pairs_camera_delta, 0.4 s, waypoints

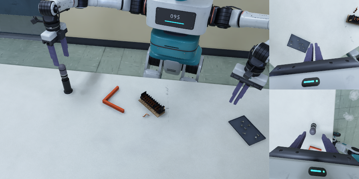R -359 -152 1211, 1 73 68, 37 -64 67, 74. L 440 48 1097, -16 72 68, -84 -46 29, 8. Base. Camera 961, 0 -71 -70

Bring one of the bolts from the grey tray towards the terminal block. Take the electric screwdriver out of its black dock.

R: position x=-16 y=+0 z=+1 rotation rx=+1.6 ry=+0.8 rz=+1.6 | L: position x=+21 y=+16 z=+14 rotation rx=+6.7 ry=-28.3 rz=-25.1 grip=+1 | base forward=+0 left=+0 turn_left=+0.0
